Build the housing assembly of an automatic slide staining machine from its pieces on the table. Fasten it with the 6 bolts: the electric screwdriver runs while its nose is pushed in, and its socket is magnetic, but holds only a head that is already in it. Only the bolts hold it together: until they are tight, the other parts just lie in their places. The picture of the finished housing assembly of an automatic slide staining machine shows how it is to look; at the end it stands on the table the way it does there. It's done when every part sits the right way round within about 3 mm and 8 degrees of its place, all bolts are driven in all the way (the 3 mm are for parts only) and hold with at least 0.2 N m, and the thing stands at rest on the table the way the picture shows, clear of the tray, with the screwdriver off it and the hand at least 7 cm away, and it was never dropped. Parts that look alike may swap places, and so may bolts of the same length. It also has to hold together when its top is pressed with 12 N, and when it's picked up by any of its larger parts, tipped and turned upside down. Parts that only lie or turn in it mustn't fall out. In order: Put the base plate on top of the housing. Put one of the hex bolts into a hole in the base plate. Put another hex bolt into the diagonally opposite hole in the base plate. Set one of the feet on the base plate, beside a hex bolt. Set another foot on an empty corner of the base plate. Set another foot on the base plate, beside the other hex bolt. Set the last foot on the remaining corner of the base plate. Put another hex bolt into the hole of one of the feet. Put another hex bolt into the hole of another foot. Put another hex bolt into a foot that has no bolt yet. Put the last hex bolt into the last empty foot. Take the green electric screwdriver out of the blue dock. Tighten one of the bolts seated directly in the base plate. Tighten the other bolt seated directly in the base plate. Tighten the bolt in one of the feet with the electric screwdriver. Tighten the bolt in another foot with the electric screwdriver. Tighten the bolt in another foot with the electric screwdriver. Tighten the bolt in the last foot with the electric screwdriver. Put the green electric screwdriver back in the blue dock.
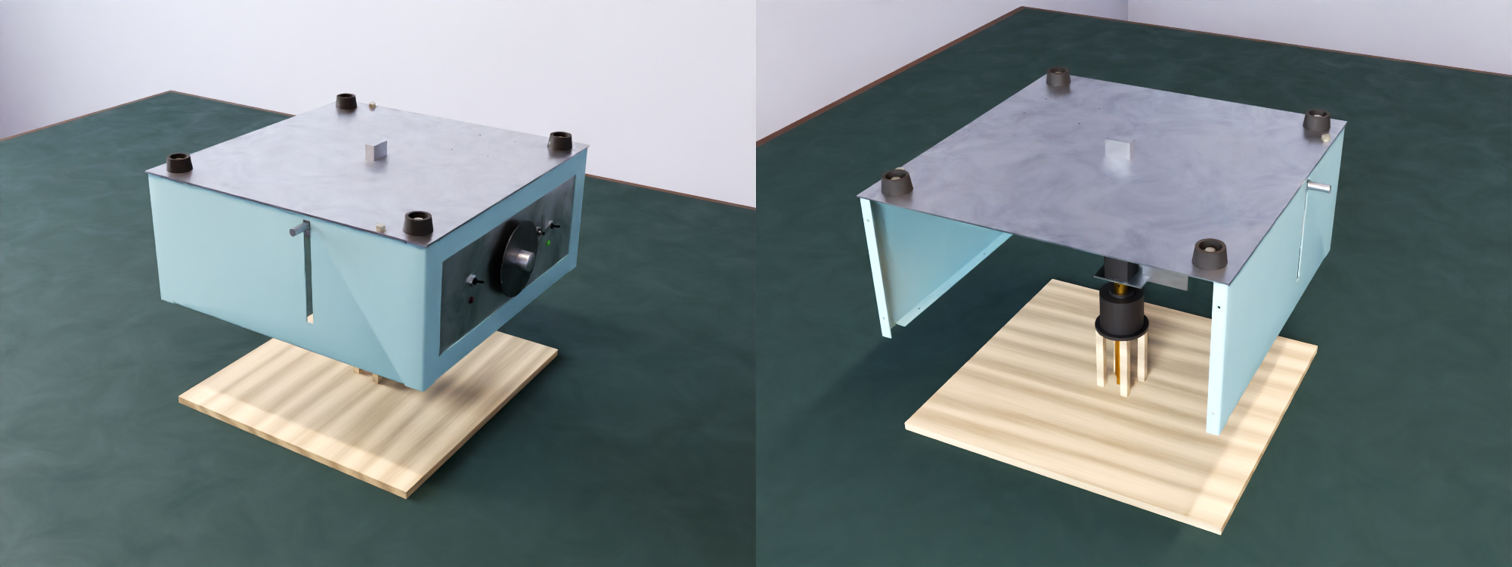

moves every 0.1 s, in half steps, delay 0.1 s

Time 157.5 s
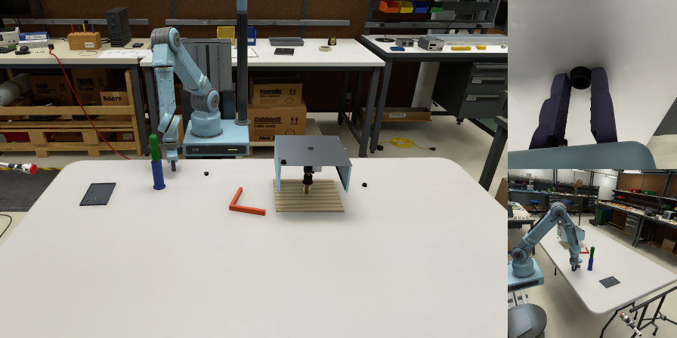C529 R414702613500600500480500598019e411577649

hold
hold
hold
hold
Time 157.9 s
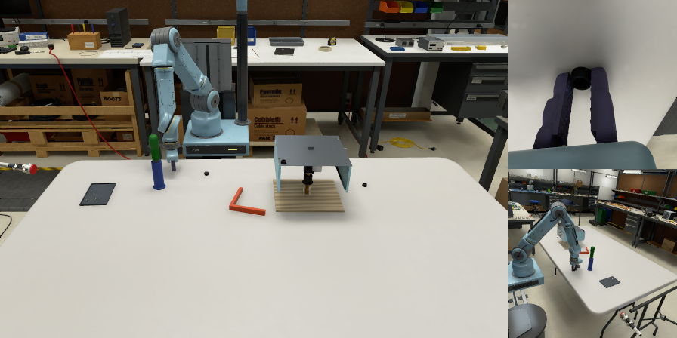C529 R414702613500600500480500598018e411577649

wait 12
R500492500
R501482502
R501478502
R500482500
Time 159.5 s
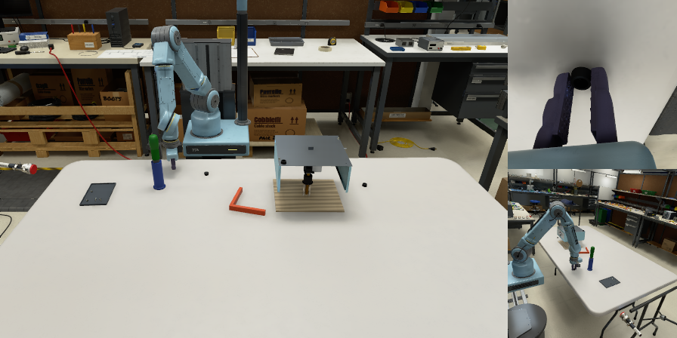C529 R414699614500600500480500598018e412575651

R507480495
R521474492500498500500
R541468489
R563464485
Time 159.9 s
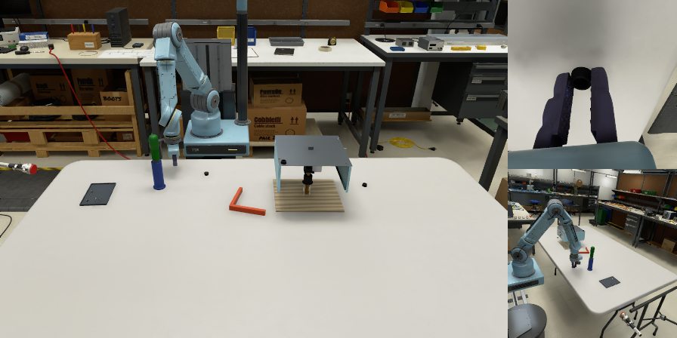C529 R418693612500600500480500598018e415572654

R577462483
R582460484500498500500
R583458481
R585460481
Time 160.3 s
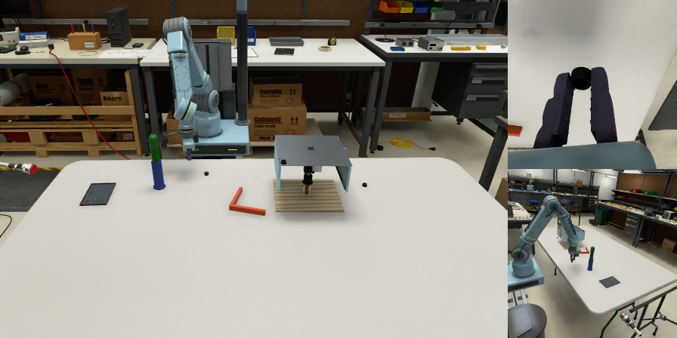C529 R436684608500600500479500598018e425569657

R585462481
R584462485500498500500
R586462484
R583460483500498500500
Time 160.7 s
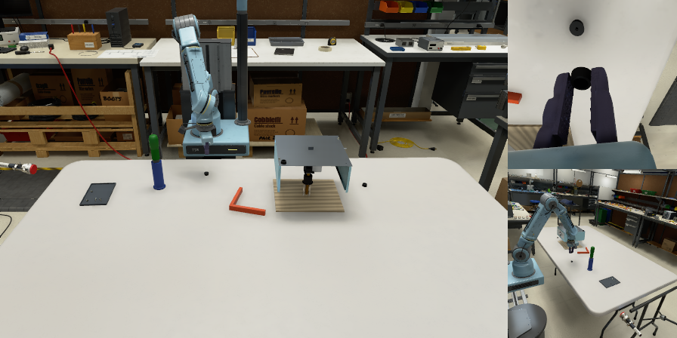C529 R455676605500600500478500598018e433567658

R583458481
R585456481
R588460479500498500500
R587464480
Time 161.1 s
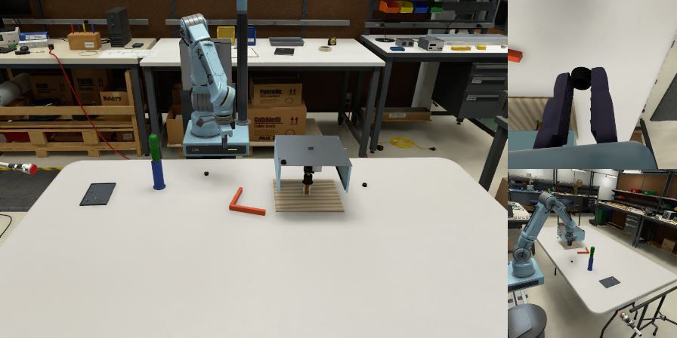C529 R474666600500600500477500597018e441567657

R585466481
R585464481500498500500
R585462481
R585462482
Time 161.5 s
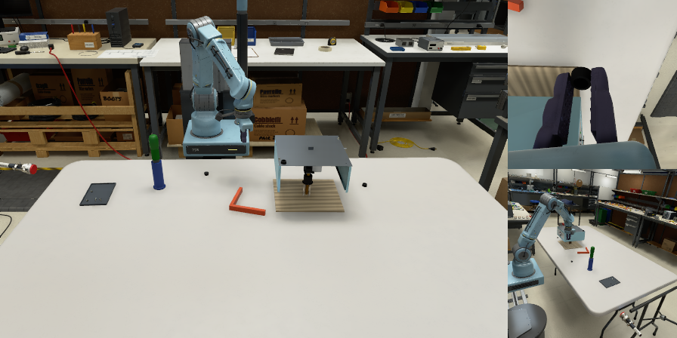C529 R493658596500600500476500597018e449570653

R586464484500498500500
R588464484
R583464483
R578466485499498498500
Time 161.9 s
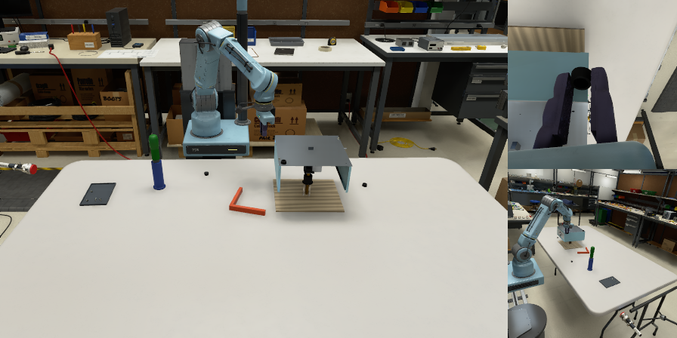C529 R511650592499600500475500597018e458574649

R566472488
R548478490
R528486494
hold
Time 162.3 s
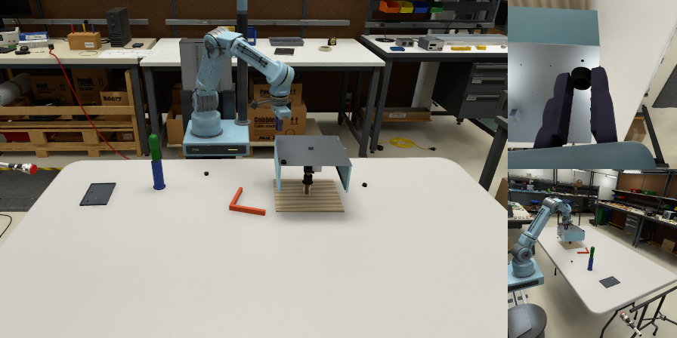C529 R522645590500600500474500597018e465578646

hold
hold
hold
hold
R500500500
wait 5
R500502500
R500506500
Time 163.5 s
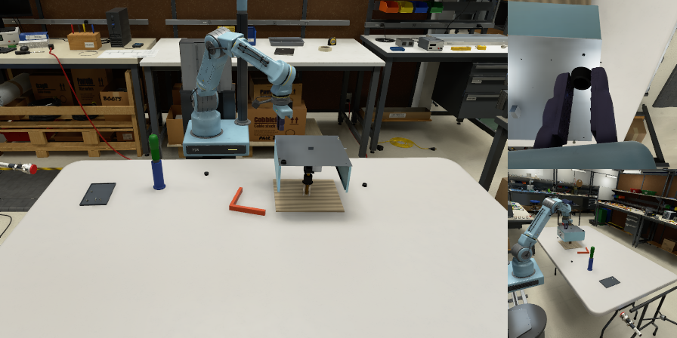C529 R523645590500600500474500597018e465578646

R500510500
R500512500
R500512500
R500512500
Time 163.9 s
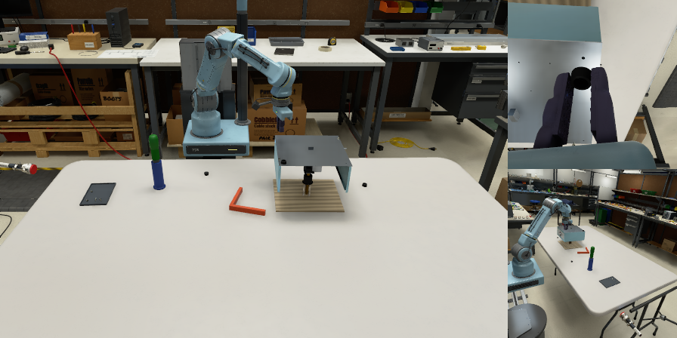C529 R523647590500600500474500597018e465578645

R500512500
R500512500
R500510500
R500510500
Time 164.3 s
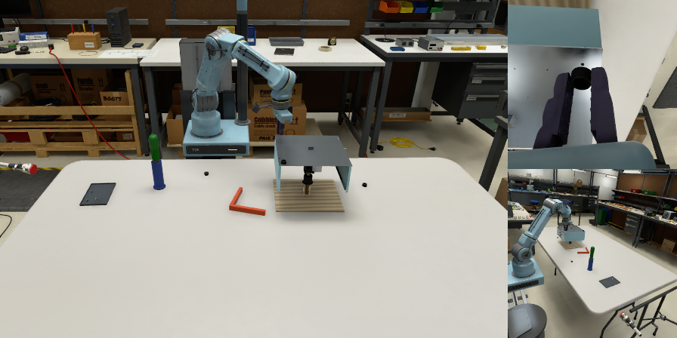C529 R523650590500600500474500597018e465579645

R500512500
R500512500
R500510500
R498510501
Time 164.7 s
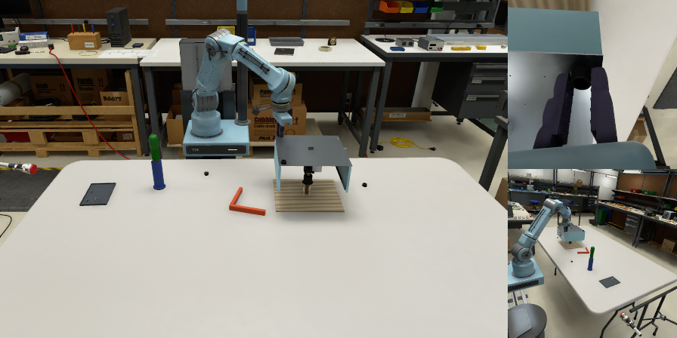C529 R523652590500600500474500597018e465579644

hold
R500500500
hold
hold
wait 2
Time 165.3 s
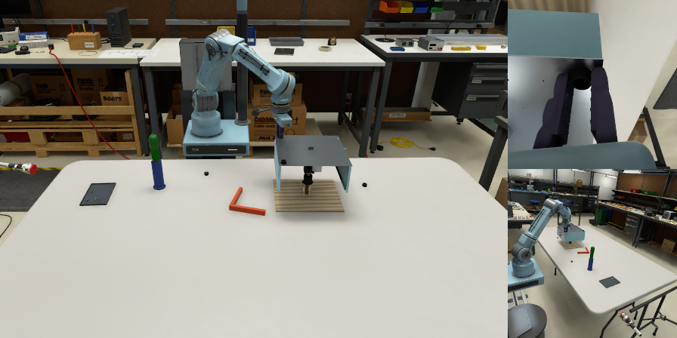C529 R523653590500600500474500597018e465579644

hold
hold
hold
hold
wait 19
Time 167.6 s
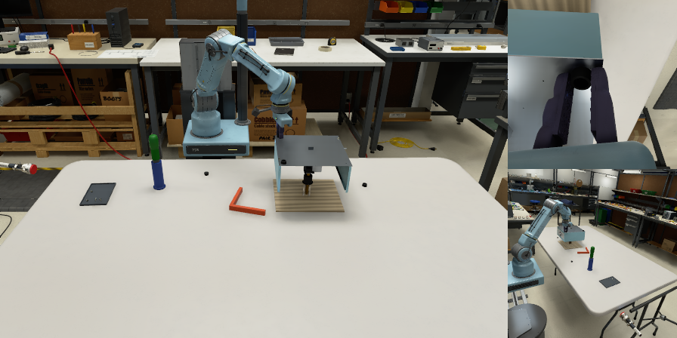C529 R523653590500600500474500597018e465579644

hold
hold
hold
hold
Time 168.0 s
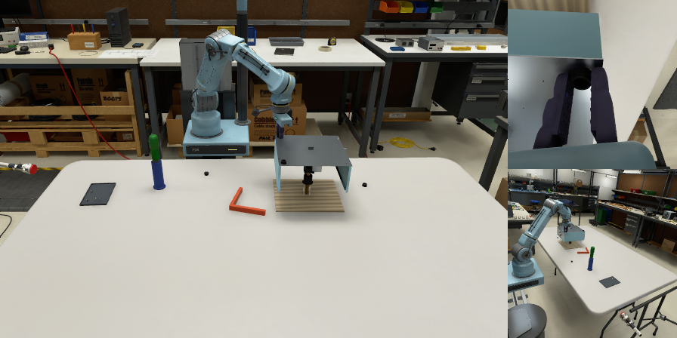C529 R523653590500600500474500597018e465579644

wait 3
R500500500500500500514
hold
R500498500501500502506
R499490503
R497480503500500500503
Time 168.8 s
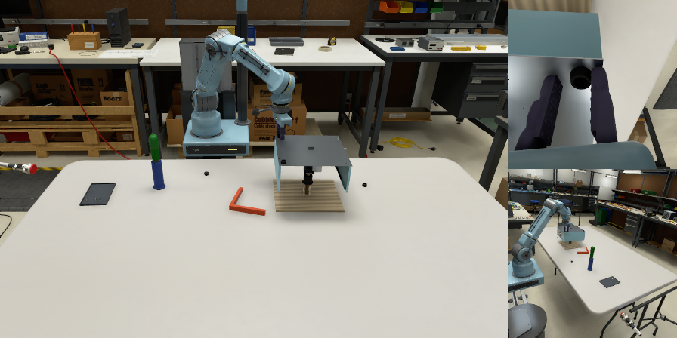C529 R523653591499600500474500597025e465579644

R479478508499502498500
R457486512500506500500
R435504514500510500500
R418526516500512500503
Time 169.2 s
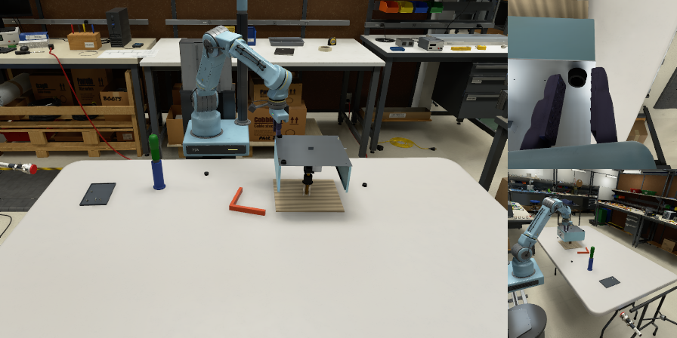C529 R516649593500600500477500597026e459574649

R412540516500514500500
R414544516500514500500
R414544516500514500500
R414542516501514502500
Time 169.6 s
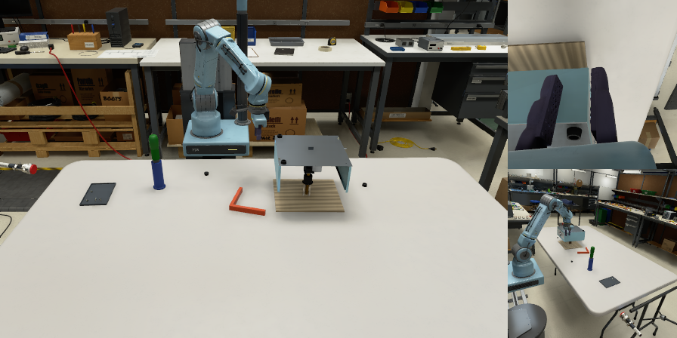C529 R497658596500600500487500599029e450570653

R414542516501512502500
R411544515500512500504
R411544515500514500500
R412544516500514500505
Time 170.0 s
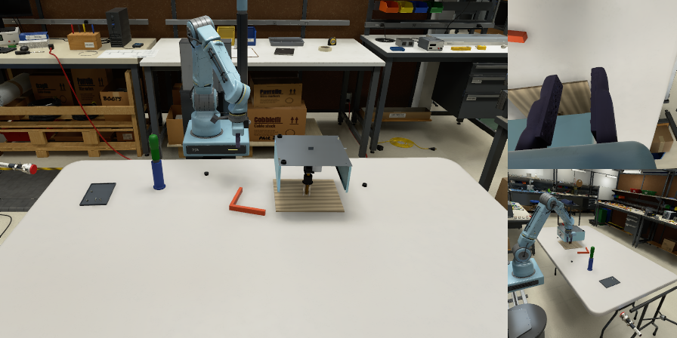C529 R477668599500600500498500600034e443568656

R412546516500514500500
R411544515500512500500
R416542515500512500500
R420540515500512500500
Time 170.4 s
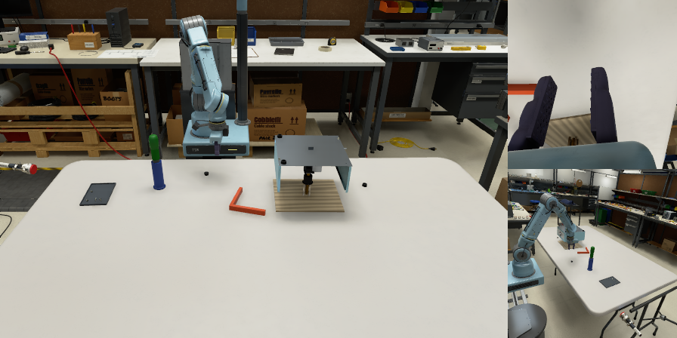C529 R458678603500600500507500600035e436568655

R434532512500510500500
R450522508501508502504
R474512506
hold
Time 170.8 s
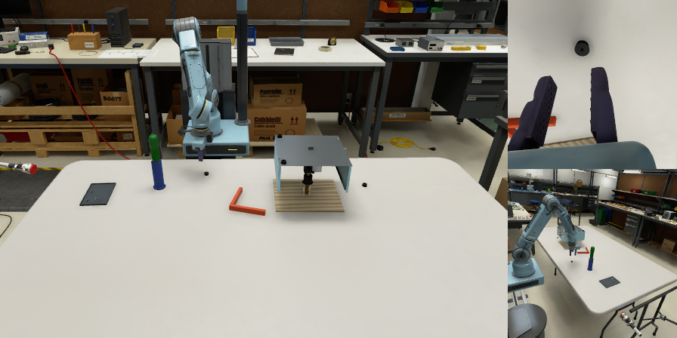C529 R445684605500600500515500599038e432569654

R500500500500500500497
hold
hold
R500500500
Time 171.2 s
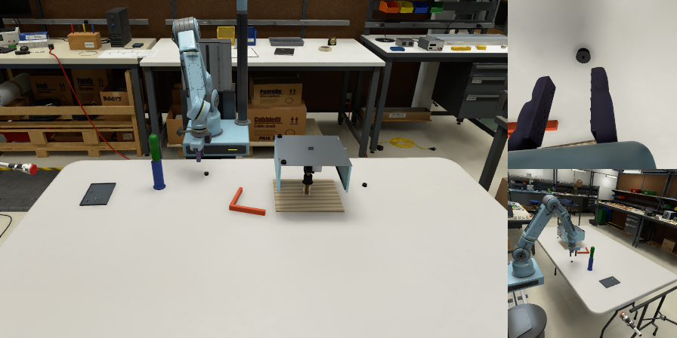C529 R445684605500600500515500599036e432569654

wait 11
R502504499500500494500
R504508499498500488503
R506514498497500480503
R509520496496500474492
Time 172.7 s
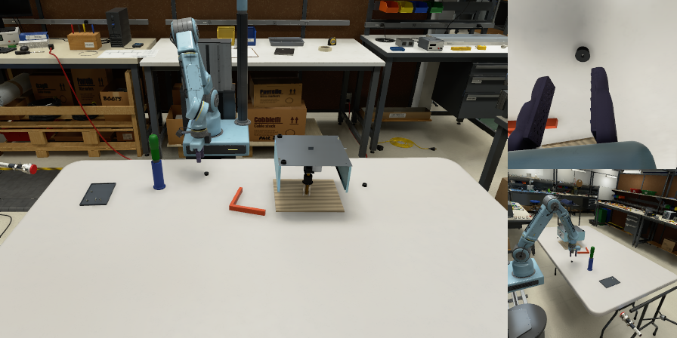C529 R446685605506600499514500599039e427570653

R509522495495500470500
R511522496494500468500
R509522496496500467500
R509522496496500467497
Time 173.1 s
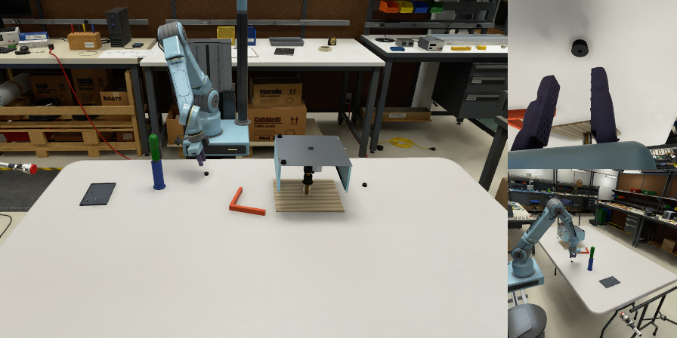C529 R448690604528596496514500599032e411577650

R509522496494500468500
R511522496494502468500
R509522496496502472500
R506524498496500478500
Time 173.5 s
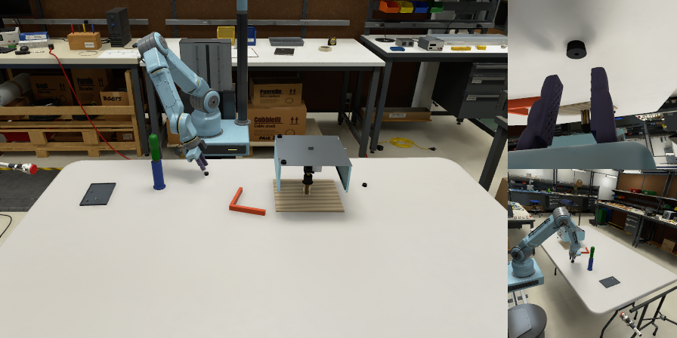C529 R450695604550586493515500599029e391589648

R506526498497500486500
R501528497
R500518500
R500506500
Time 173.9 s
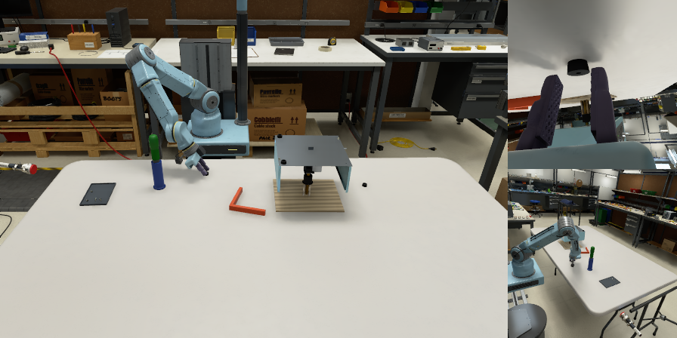C529 R451701603557582491515500599029e385596645

R500502500
hold
hold
R500500500500500500492
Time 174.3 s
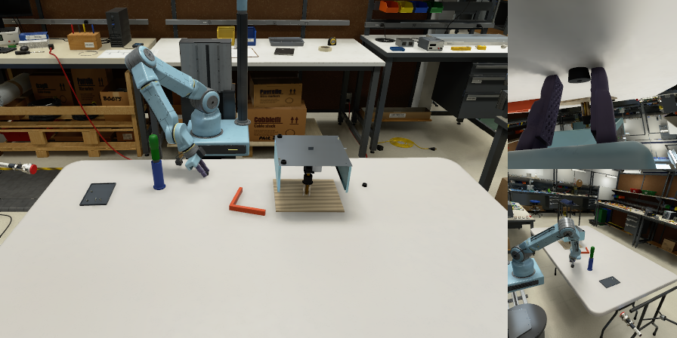C529 R451701603557582491515500599029e385597645

hold
hold
hold
R500500500500500500479
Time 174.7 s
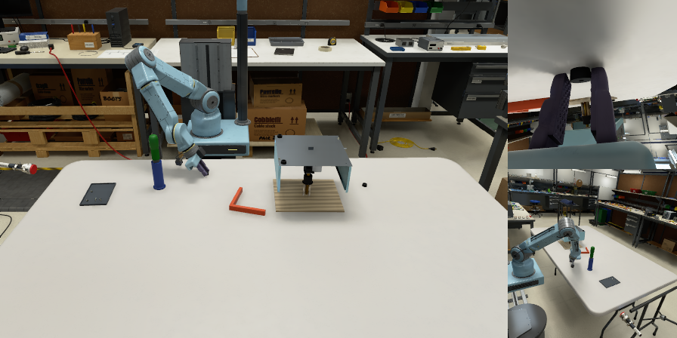C529 R451701603557582491515500599021e385597645

hold
R500498500
hold
hold
